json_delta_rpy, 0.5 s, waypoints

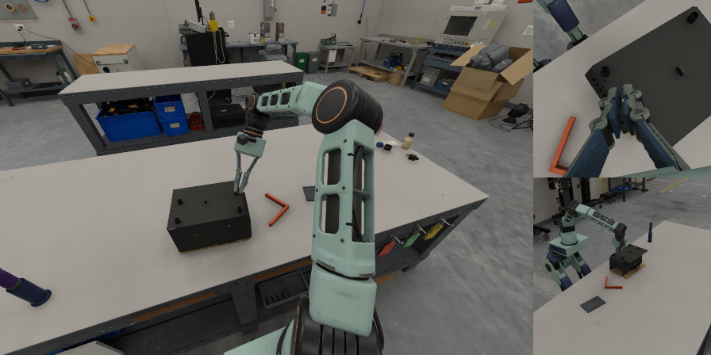R 517 32 213, -34 40 -85, 43 87 24, 5. Base. Camera 0 107 691, 72 -25 -65, -32 -95 0

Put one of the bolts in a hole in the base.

{"arm": {"position": {"x": 6.1, "y": 0.5, "z": -0.3}, "rotation": {"roll": -18.3, "pitch": -13.9, "yaw": 20.4}, "grip": 0.00}, "base": {"forward": 0.0, "left": 0.1, "turn_left": 0.0}}
